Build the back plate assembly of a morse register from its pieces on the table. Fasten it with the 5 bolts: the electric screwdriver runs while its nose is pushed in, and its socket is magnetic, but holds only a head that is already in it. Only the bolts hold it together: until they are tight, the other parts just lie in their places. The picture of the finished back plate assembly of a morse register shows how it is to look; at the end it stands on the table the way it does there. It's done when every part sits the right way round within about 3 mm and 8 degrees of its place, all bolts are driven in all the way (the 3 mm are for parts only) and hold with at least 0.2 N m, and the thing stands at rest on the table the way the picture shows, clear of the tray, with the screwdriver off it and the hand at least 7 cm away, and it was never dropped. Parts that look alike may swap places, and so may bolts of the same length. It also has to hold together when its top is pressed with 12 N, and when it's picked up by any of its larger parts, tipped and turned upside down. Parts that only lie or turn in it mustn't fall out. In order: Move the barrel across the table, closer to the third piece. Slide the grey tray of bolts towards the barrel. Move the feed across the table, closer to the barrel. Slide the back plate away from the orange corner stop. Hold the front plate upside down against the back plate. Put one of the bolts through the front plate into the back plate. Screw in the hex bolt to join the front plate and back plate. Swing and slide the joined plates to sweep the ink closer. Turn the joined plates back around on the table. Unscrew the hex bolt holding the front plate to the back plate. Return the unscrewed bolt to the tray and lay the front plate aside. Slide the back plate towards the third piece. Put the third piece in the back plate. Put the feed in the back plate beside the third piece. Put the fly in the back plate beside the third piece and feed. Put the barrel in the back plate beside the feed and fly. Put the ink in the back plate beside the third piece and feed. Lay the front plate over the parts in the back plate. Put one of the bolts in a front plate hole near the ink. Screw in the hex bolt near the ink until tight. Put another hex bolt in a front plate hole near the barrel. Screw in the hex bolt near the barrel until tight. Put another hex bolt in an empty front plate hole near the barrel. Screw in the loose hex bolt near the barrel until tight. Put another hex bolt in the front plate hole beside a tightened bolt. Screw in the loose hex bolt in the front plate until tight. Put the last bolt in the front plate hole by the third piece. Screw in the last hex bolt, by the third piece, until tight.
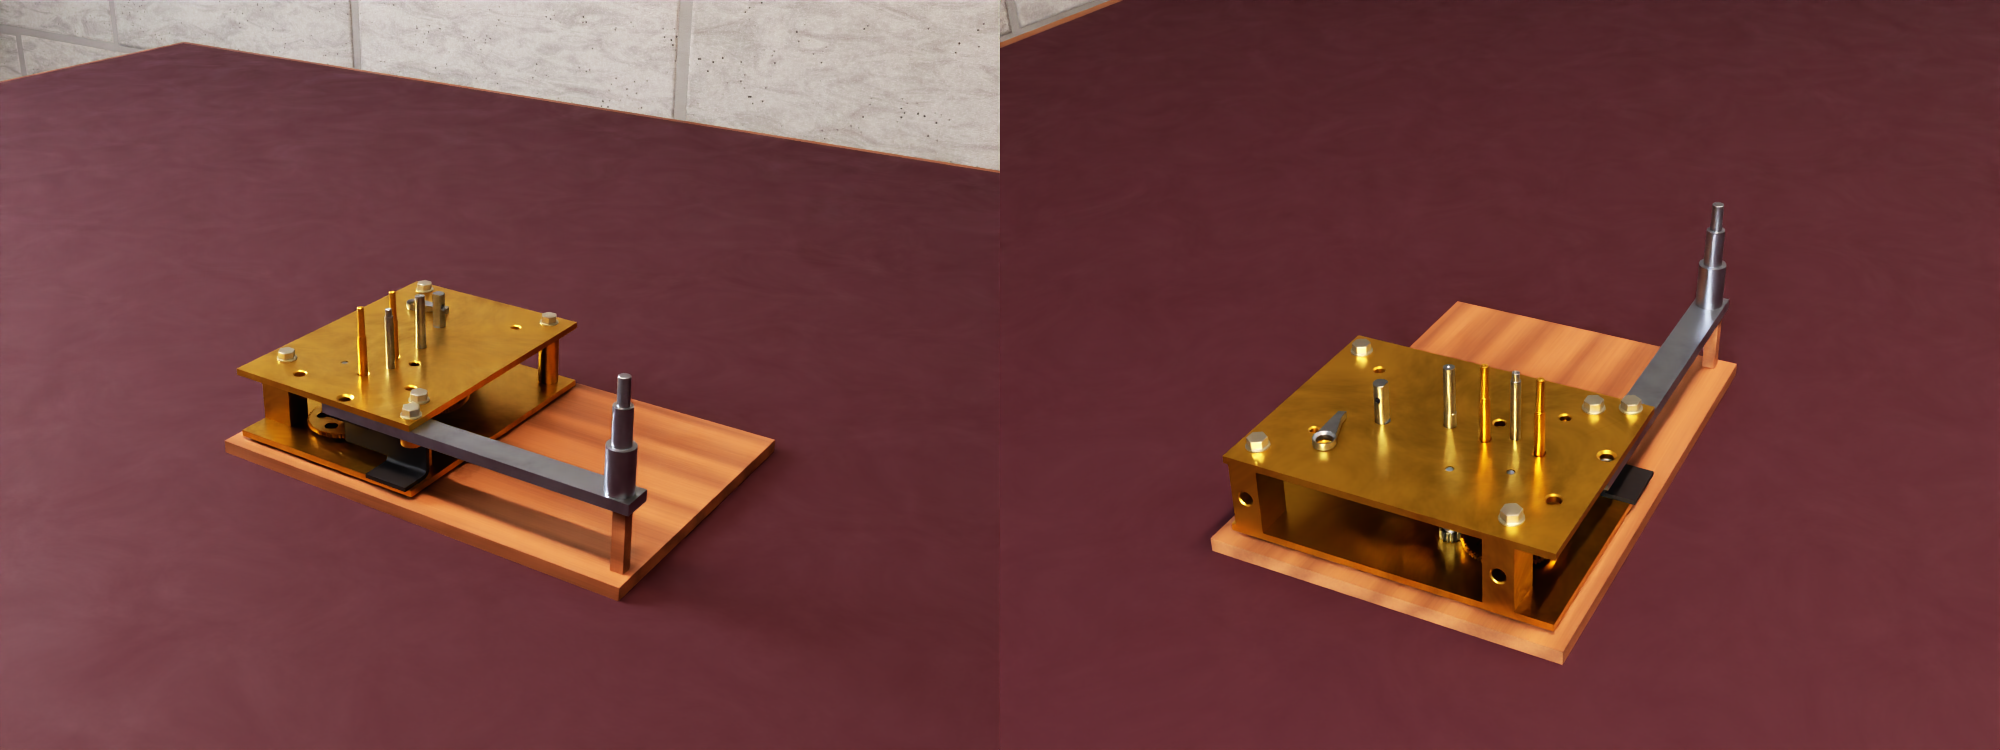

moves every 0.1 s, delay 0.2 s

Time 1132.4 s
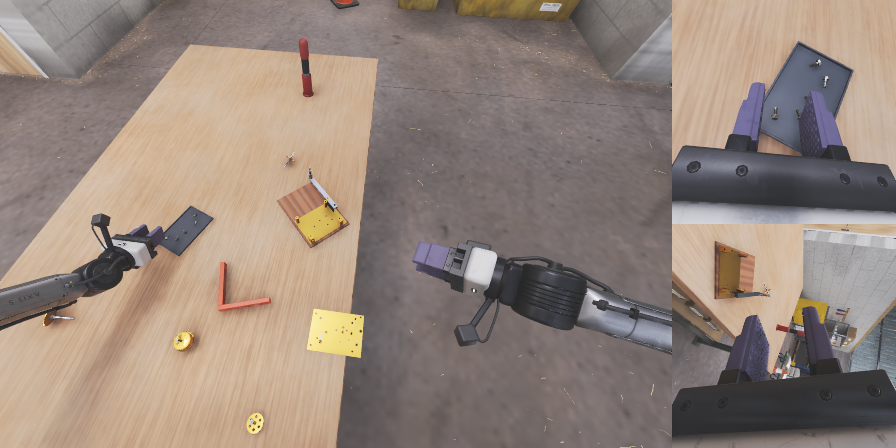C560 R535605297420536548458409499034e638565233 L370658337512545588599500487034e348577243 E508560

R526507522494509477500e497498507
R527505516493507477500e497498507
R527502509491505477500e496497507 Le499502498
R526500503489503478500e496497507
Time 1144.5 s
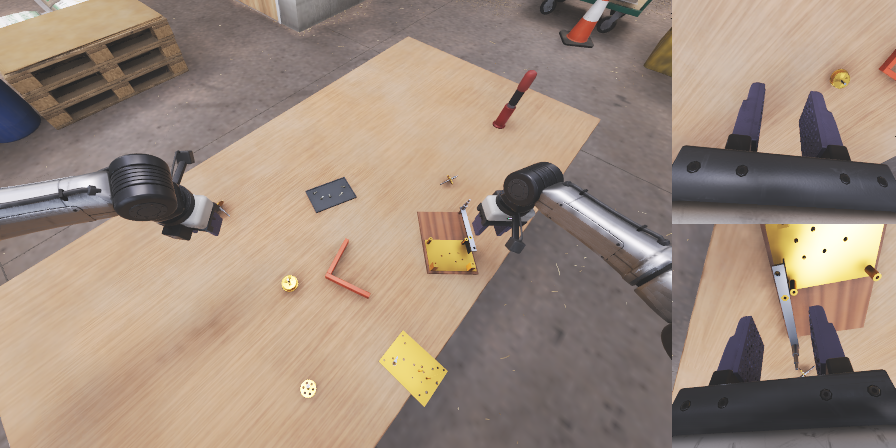C560 R595647333499600500400499502044e620584257 L432616317503598519599500486034e362555268 E508560

L521488495492500501500
L511494498496500500500
L503498499
hold
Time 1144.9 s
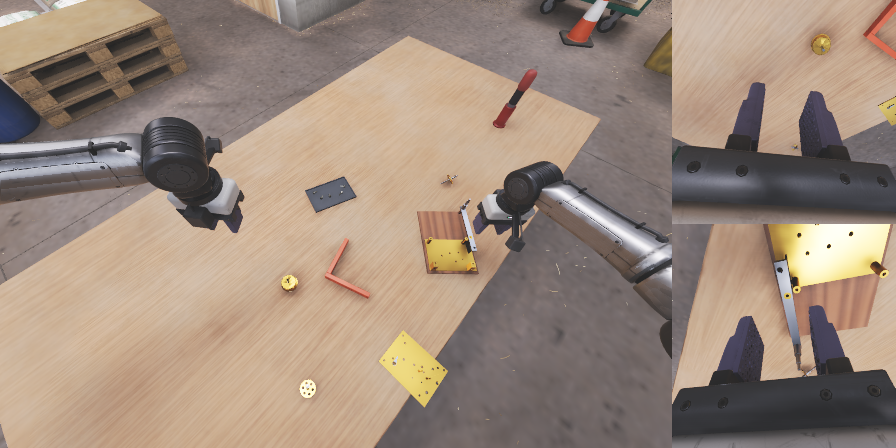C560 R596647333499600500400499502044e620583257 L445607313500600502599500487034e373547278 E508560

hold
hold
hold
hold
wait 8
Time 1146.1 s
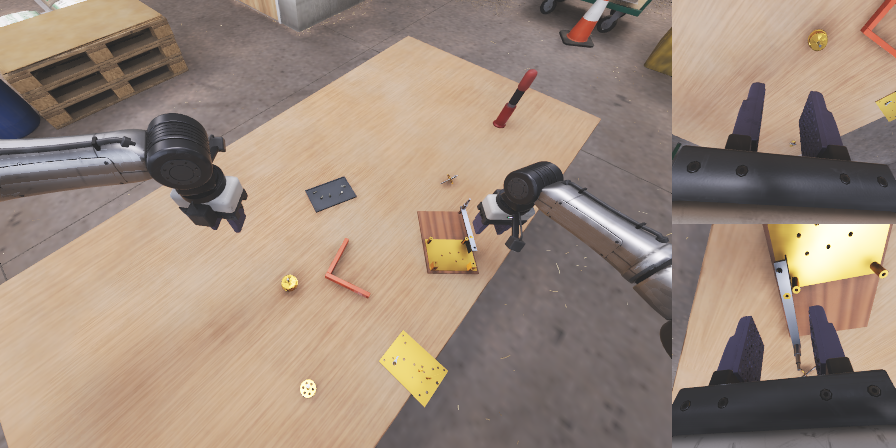C560 R596647333499600500400499502044e620583257 L446607313500600501599500487034e373547279 E508560

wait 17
R500501501500500500482
R500506507
R500513515
R499518521
R499521524501499499500
R500520520
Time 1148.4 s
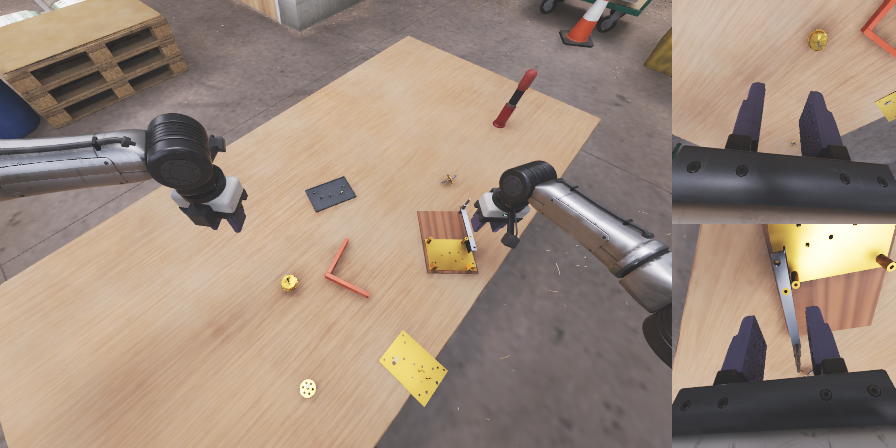C560 R596650338499600500400499502034e617584260 L446607313500600501599500487034e373547279 E508560

R501518514
R501517507500500500500
R501516503
R500515501
